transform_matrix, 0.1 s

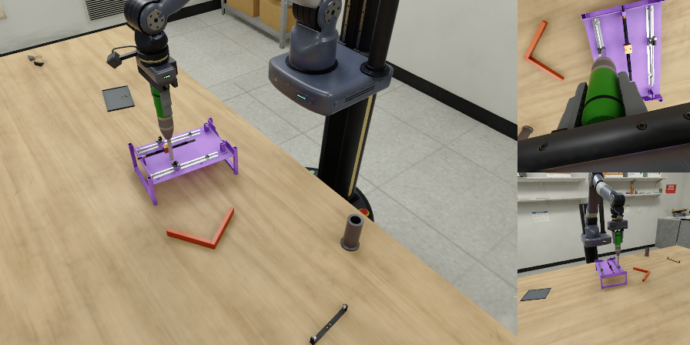R 591 40 277, -1 0 -100, -3 -100 0, 37. Base. Camera 931 858 842, -45 -59 -67, -79 61 1
matrix: 1.000 -0.027 -0.010 0.591 -0.027 -1.000 -0.003 0.040 -0.010 0.003 -1.000 0.277; gripper: 0.037
base: 0.000 0.000 0.000

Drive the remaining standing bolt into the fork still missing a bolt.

matrix: 1.000 -0.027 -0.011 0.590 -0.027 -1.000 -0.003 0.041 -0.011 0.003 -1.000 0.275; gripper: 0.000
